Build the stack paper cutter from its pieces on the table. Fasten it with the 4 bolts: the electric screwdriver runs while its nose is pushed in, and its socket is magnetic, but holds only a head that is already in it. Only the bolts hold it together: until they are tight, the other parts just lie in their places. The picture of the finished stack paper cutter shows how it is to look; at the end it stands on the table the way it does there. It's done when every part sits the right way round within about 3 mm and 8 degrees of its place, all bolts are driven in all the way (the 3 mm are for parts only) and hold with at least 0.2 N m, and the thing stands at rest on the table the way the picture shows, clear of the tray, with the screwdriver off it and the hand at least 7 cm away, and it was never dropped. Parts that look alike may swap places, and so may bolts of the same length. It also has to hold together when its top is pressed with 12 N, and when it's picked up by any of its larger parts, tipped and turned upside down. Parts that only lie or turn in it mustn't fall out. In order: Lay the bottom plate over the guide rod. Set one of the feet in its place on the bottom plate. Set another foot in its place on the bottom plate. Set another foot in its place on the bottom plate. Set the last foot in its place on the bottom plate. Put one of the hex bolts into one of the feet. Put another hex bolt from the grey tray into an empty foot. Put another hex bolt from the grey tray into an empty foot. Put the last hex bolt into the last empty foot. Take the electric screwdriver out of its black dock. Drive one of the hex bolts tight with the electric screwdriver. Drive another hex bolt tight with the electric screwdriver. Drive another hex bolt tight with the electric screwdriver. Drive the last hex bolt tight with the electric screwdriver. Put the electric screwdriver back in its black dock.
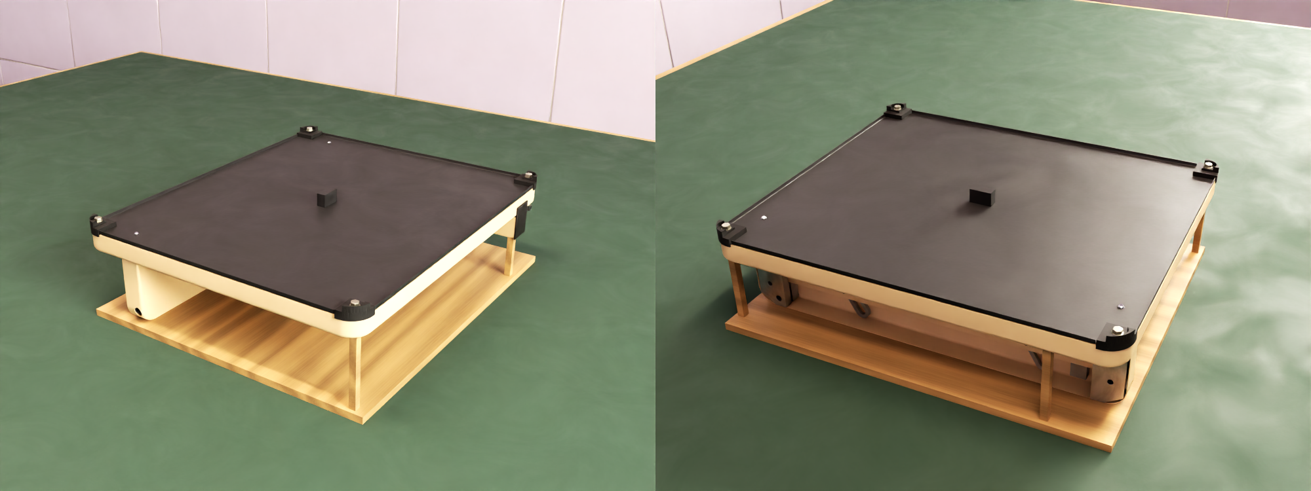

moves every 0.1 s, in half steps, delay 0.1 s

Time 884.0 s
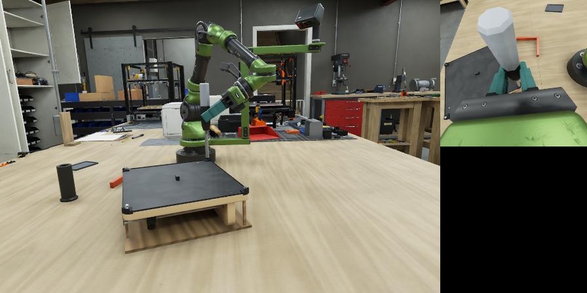C511 R486521460417556495494500600028e491449514

R498504502
R498504502
R498506502
R500506500
R500506500
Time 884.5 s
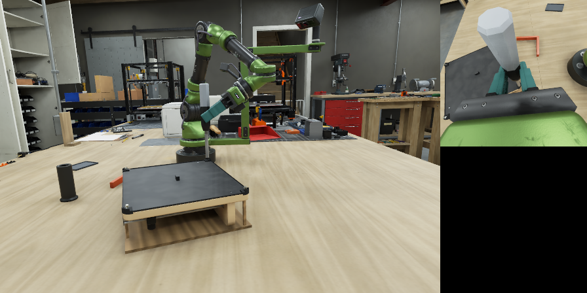C511 R486521460417556495494500600028e490449514

hold
hold
R498506500
hold
hold
